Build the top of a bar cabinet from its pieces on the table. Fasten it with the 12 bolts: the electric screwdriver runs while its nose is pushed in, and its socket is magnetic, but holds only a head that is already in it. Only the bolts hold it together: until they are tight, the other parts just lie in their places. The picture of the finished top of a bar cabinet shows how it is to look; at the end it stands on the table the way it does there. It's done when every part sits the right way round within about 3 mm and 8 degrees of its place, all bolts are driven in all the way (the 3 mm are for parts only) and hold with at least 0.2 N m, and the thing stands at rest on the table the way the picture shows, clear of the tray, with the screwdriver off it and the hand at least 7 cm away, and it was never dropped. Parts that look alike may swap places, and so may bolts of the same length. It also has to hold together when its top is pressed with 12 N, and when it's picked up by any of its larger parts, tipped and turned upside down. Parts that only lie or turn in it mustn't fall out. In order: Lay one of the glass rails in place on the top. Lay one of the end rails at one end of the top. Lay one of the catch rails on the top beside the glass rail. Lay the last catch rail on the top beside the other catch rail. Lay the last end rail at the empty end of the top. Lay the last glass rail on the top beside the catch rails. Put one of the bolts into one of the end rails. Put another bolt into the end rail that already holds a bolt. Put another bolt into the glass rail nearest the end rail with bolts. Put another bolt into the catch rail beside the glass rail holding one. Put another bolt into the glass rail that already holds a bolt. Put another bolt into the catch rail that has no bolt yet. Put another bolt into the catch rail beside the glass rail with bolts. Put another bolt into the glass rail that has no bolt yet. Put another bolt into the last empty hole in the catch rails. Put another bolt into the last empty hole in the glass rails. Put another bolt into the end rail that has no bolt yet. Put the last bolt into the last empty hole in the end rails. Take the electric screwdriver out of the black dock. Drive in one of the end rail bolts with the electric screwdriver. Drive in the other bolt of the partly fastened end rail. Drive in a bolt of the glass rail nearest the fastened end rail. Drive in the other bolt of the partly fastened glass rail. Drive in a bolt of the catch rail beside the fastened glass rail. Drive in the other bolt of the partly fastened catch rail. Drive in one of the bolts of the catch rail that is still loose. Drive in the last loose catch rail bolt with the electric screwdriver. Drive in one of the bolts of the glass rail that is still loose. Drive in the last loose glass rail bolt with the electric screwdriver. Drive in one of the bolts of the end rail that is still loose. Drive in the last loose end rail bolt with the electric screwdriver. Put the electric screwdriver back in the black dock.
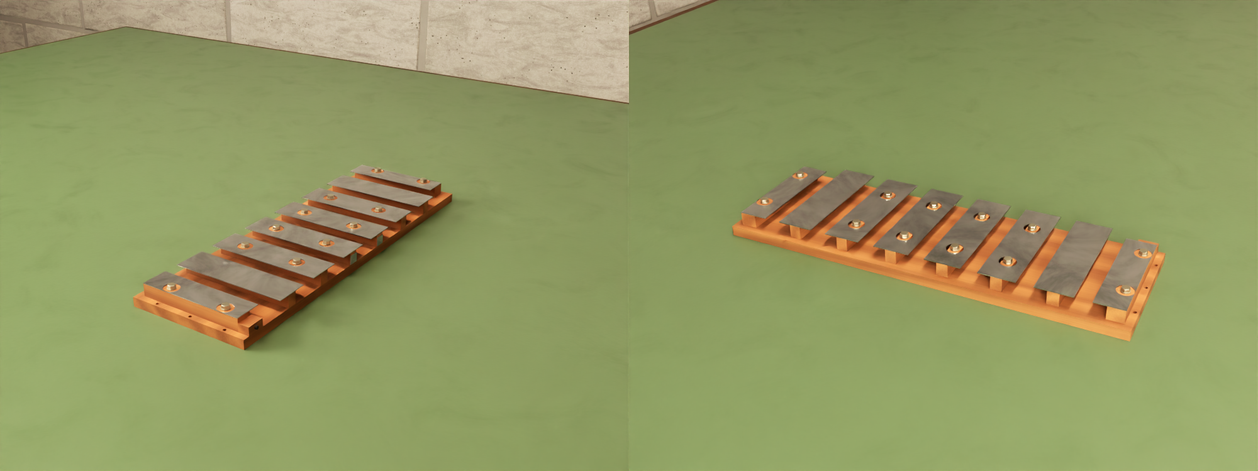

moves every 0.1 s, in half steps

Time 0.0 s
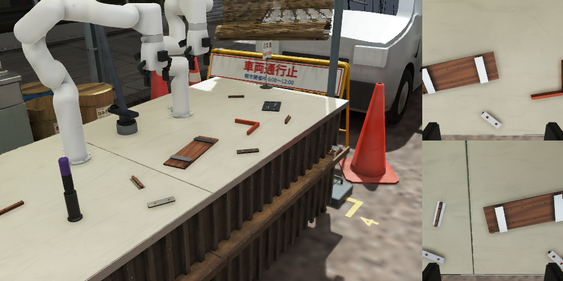C524 R444609625500600500562500578089e337552625 L483608678500600500562500578089e455554781

hold
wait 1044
R499502498500500500460
R495510493500502500460
R493522486500504500460
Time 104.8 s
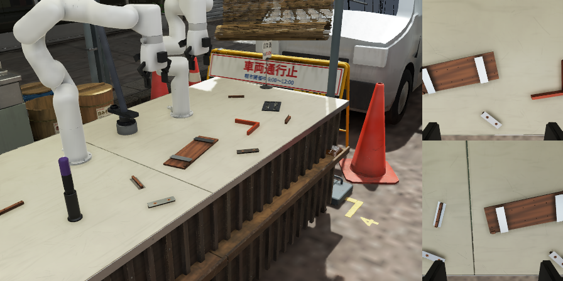C524 R443611624500600500563500578077e337552625 L483608678500600500562500578089e455554781

R485544471500506500460
R477564460500510500460
R470580450500512500468
R468586449500512500500
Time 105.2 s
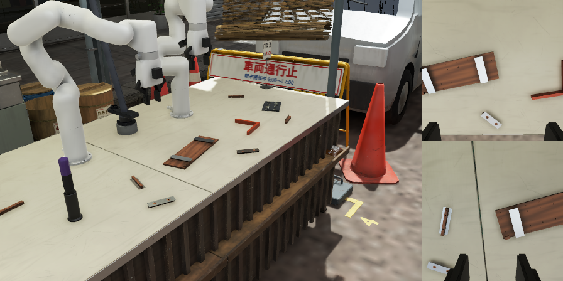C524 R438625615499600500569501573040e333553624 L483608678500600500562500578089e455554781

R466588448499514498500
R467590445499514498500
R465592446500514500500
R464592447500514500500
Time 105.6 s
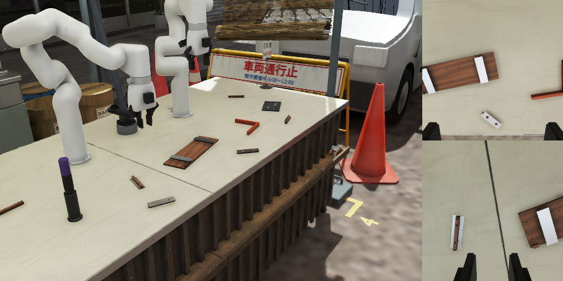C524 R431645604499600500576501565031e331554625 L483608678500600500562500578089e455554781

R466588451499512498500
R468586449499512498500
R469584448499514498500
R469584448499514498500
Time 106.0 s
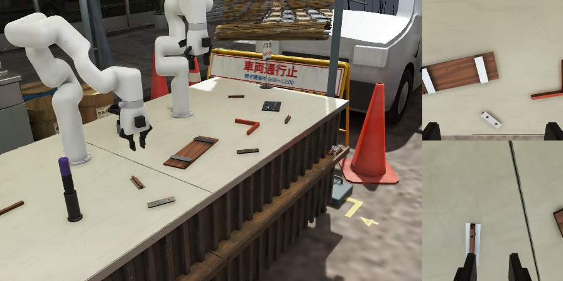C524 R424663593499600500582501558031e335553625 L483608678500600500562500578089e455554781

R471586454499512498500
R476582461499510498500
R485566474
R494546487499502498500
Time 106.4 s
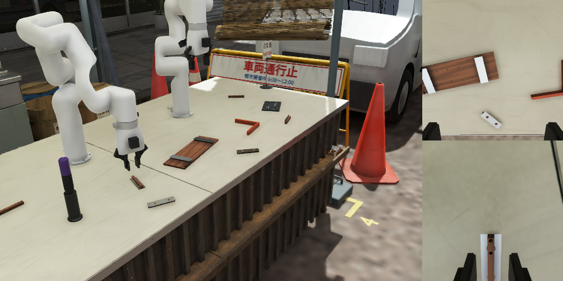C524 R420678586499600500585500553031e348551625 L483608678500600500562500578089e455554781

R498524497
R499510498
hold
R500500500
hold
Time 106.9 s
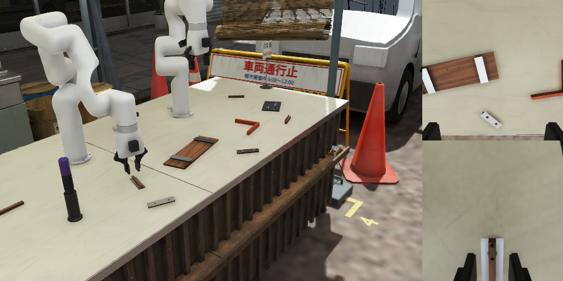C524 R419681586500600500585500553031e352551625 L483608678500600500562500578089e455554781

hold
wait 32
R502504499
R502516496
R502526496
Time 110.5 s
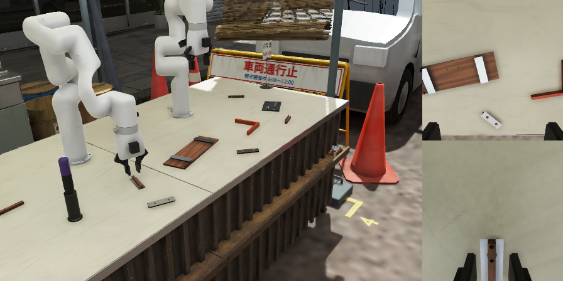C524 R420683585500600500585500553031e354551625 L483608678500600500562500578089e455554781

R501528497
R502526499497500499500
R500522500
R498516501
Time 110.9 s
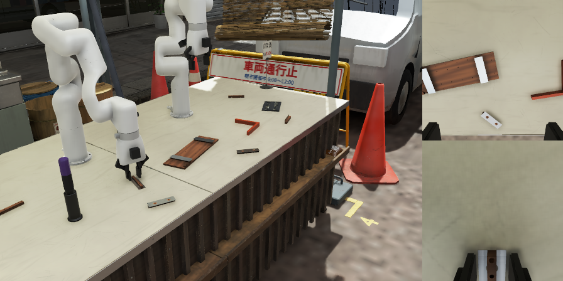C524 R420688585500600499585501553031e361552625 L483608678500600500562500578089e455554781

hold
hold
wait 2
R500500500500500500469
hold
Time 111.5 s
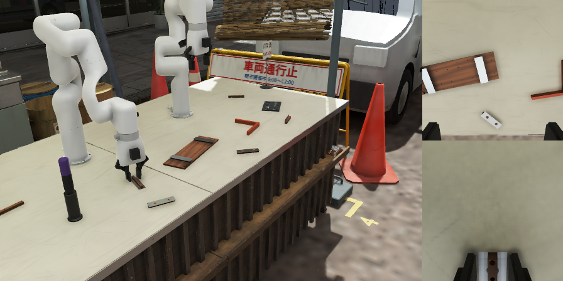C524 R420689585500600499585501553031e363552625 L483608678500600500562500578089e455554781

hold
hold
hold
hold
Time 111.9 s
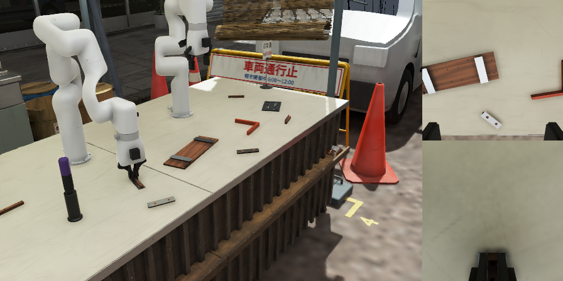C524 R420689585500600499585501553008e363552625 L483608678500600500562500578089e455554781

hold
hold
hold
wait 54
R500496500 L500502500501498502460
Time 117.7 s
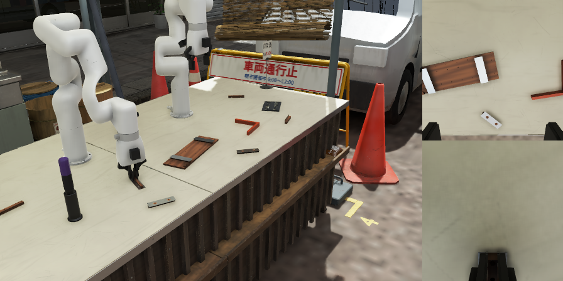C524 R420689585500600499585501553008e363552625 L483608678500600500562500578089e455554781

R501478502 L499506496501494509460
R502458503503502501500 L500514490501490519460
R507444510510508500500 L499528481503480537500
R516440523520518501500 L498540472506470551500
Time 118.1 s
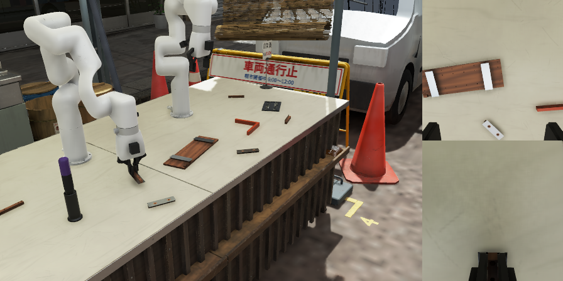C524 R420681586500600502586499550008e353551625 L483611676486599501555507583089e456552776

R533440545536530502500 L499548464507462563500
R544444564550540502500 L500548458506460569460
R554442575560546500500 L502552460506458571465
R557442580568548497500 L502550460506458571500
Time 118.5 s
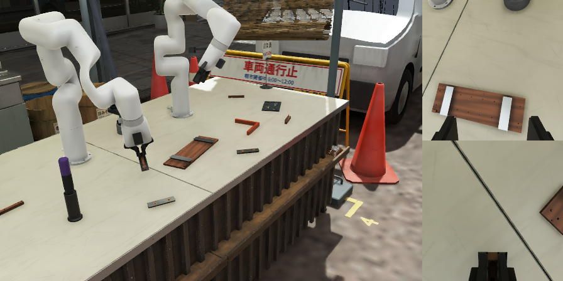C524 R429669598505594533597488522008e351551624 L483621668442582496522520595060e460551757

R562438579569546491500 L504548461506458571500
R563438578570548488500 L504548456506458571500
R563440578567548485500 L507548457506458571500
R561442574566548483500 L506546459506458569500
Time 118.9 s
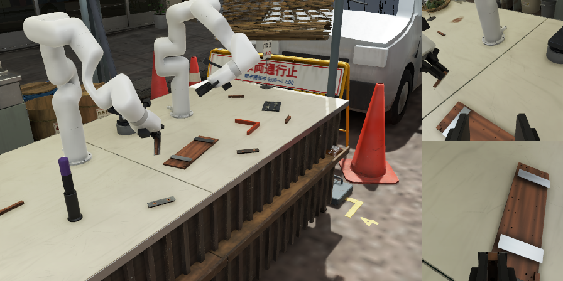C524 R442656615529568568596480479008e355552624 L483631659413544477482516597044e466557735

R558442574566550479500 L501542463504462563500
R560440573563552476500e477500491 L493534466504470551500
R562440579561556472500 L477526467503478537500
R562440572556556471500 L468514471501488519500
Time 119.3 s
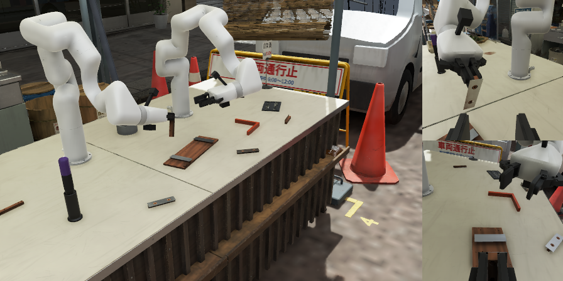C524 R455643630563527573578485439008e351551623 L482638652410513458458502591044e473564725

R554446567552556474500 L466510479500494510500
R546452553543552478500 L478504489
R532468536527540483500 L489500495
R519480524516526489500
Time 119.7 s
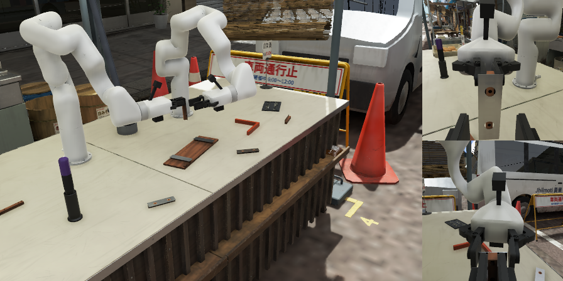C524 R465633642587495550550497413008e349551623 L477640649411509456456500590044e471564724

R508492512
hold
hold
hold
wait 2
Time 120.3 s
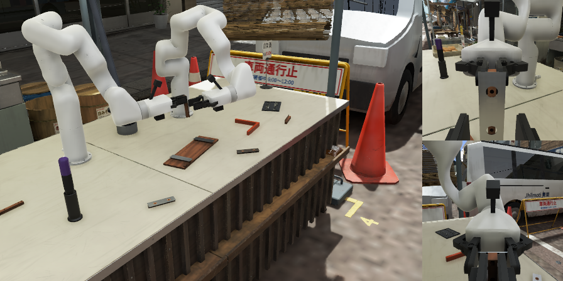C524 R466632643589492545545499411008e349551623 L477640649411509456456500590044e471564724

hold
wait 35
L491502494
L480502489499500498500
L473504489
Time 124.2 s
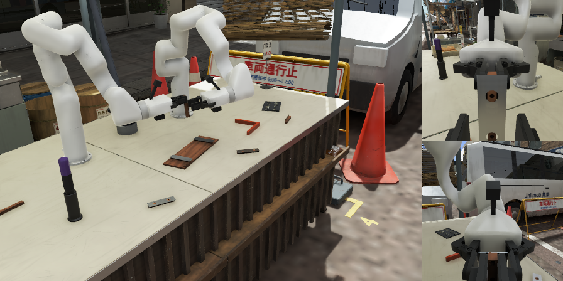C524 R466632643589492545545499411008e349551623 L474640647411509456456501590044e471563724

L479502490
L485502493
hold
hold
L500500500500500500460
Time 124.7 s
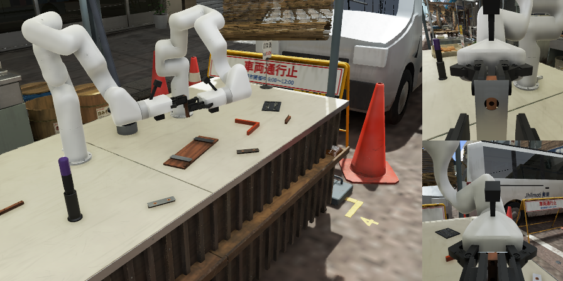C524 R466632643589492545545499411008e349551623 L471640646411509456456501590044e469563725

L500500500500500500460
L500500500500500500460
hold
L500500500500500500465
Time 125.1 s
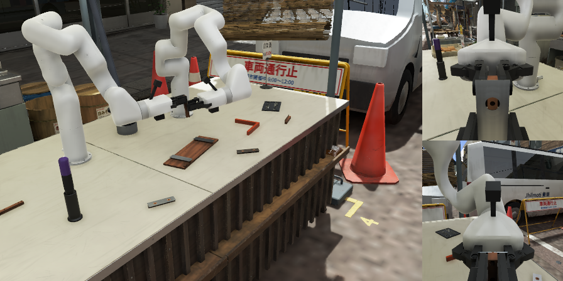C524 R466632643589492545545499411008e349551623 L471640646411509456456501590027e469563725

R500500500
hold
hold
hold
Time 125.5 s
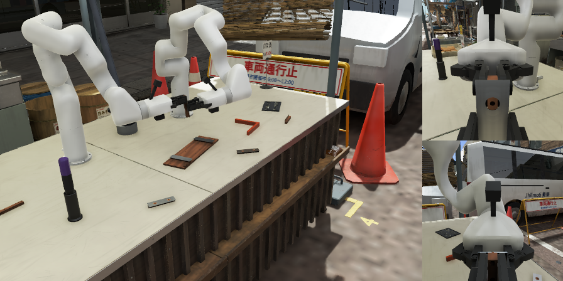C524 R466632643589492545545499411008e349551623 L471640646411509456456501590026e470563725

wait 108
R500500500500500500514
R500500500500500500512
hold
hold
hold
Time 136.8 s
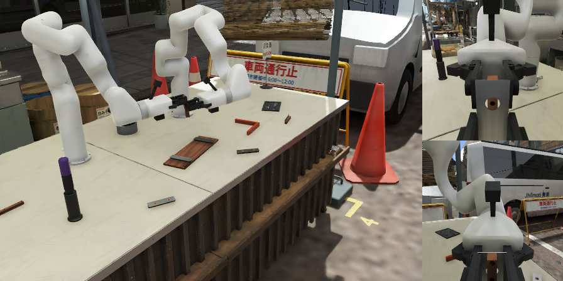C524 R466632643589492545545499411020e349551623 L471640646411509456456501590026e469563725

hold
L503500501
R484502491 L512502504499502496500
R463504482500500500514 L525506507500504490500
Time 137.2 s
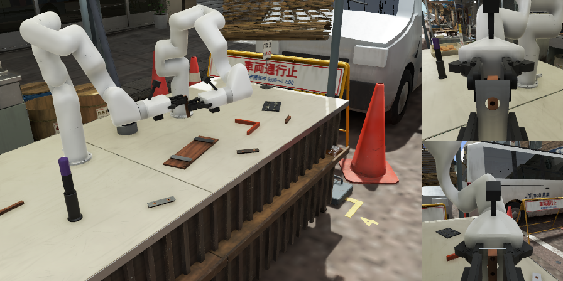C524 R464632642589492545545499411020e348551623 L473641647411511457457502590026e470563724

R448510470497496502500 L518518502501510477500
R442512465491490504500 L502534492500518461500
R432516454482484505500e431514484 L487548477501528446500e468498488
R423522451474476508500 L486556473502532436500
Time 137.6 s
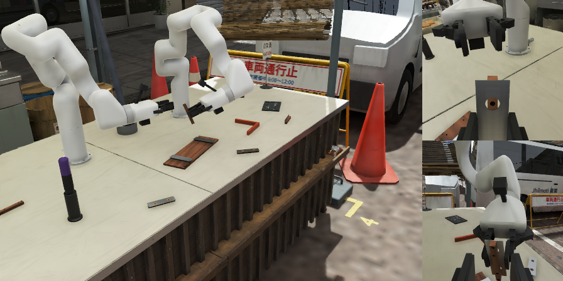C524 R450635634585499552552493415034e335553620 L473649644412538471473512596026e467563723

R418526445472474512500 L484560470502534428500
R412528439470474513500 L486562469499534425500
R416530441471476515500 L485558467501534427500
R416532439473478517500 L487558467502534428500
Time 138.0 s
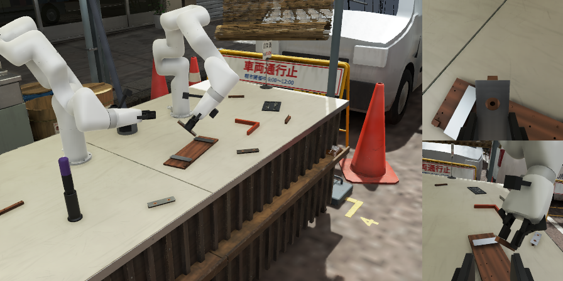C524 R432641622574519564567482428034e322557624 L471662638439578490507517598026e458562722

R412532436472478519500 L486558466501534427500
R412528436472480519500 L488560469501534427500e436508491
R410526433472484519500 L487556470499532432500
R414524435475484520500 L486550473500528440500
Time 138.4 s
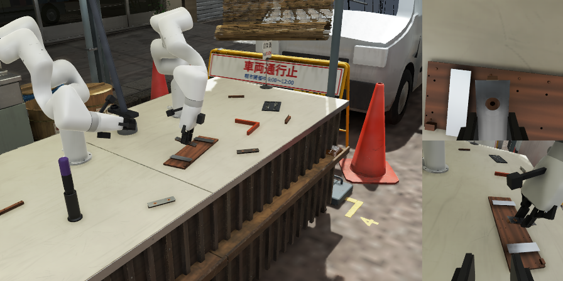C524 R413647609563541566577478441034e319558631 L468674631482598501537506593026e446564719

R413524434474486523500 L494548480498520455500
R411528435474488523500 L493550490500514471500
R412528436474492523500 L502540499
R412530436475494524500 L500524500499502496500
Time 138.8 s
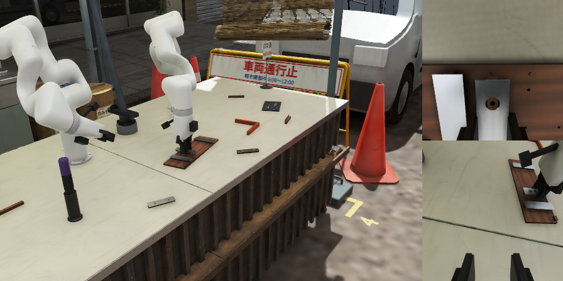C524 R394653595551562560584480450034e320557636 L467682629500600501545499589026e439568715

R410528436475494524500 L498512501499500498500
R410528436477496526500
R409530432475500527500 L500500500
R415528433475500524500
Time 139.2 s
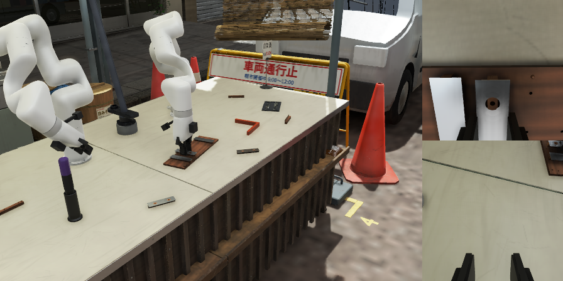C524 R376659582538579549588487453034e322556638 L467683629501600501545499589026e439569715

R412526432475502524500
R413526434474504525500
R412528436474508525500
R411528435474510525500
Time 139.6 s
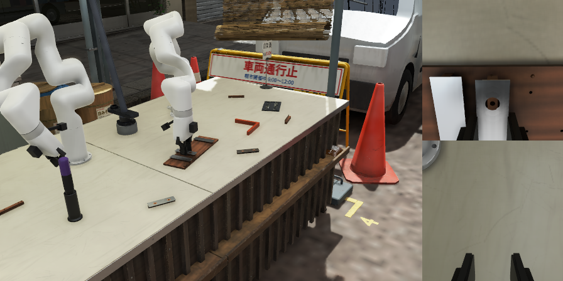C524 R357665568525591532587493452034e325555639 L467683629501600501545499589026e439569715

R411526435475510524500
R411526435474512525500
R412528436474514525500
R412528439474514525500
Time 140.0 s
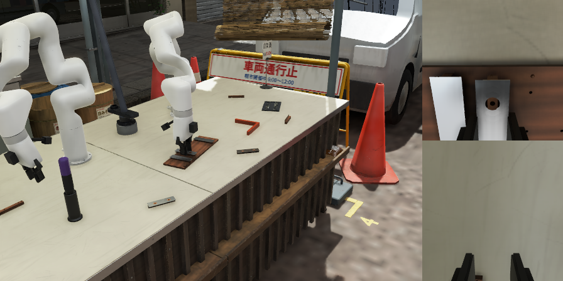C524 R339671555511598514583499445034e330553636 L467683629501600501545499589026e439569715

R421530442476514521500
R435536452480512516500
R461540468485508513500
R480536485
